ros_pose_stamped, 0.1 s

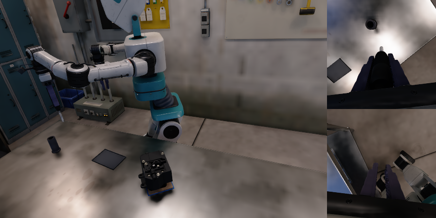R 340 -139 178, -1 0 -100, -87 -50 1, 18. L 538 194 261, -2 -1 -100, 42 -91 0, 33. Base. Camera 45 1220 703, -5 -87 -48, -99 11 -9
right_pose: {position: {x: 0.3402, y: -0.1387, z: 0.1779}, orientation: {x: 0.866, y: -0.500, z: -0.002, w: 0.002}}
right_gripper: {position: 0.0176}
left_pose: {position: {x: 0.5384, y: 0.1943, z: 0.2613}, orientation: {x: 0.977, y: 0.213, z: -0.008, w: 0.002}}
left_gripper: {position: 0.0326}
base: {forward: 0.0000, left: 0.0000, turn_left: 0.000}

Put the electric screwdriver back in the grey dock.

right_pose: {position: {x: 0.3402, y: -0.1388, z: 0.1779}, orientation: {x: 0.866, y: -0.500, z: -0.002, w: 0.002}}
left_pose: {position: {x: 0.5595, y: 0.2158, z: 0.2599}, orientation: {x: 0.977, y: 0.213, z: -0.006, w: 0.000}}
left_gripper: {position: 0.0003}
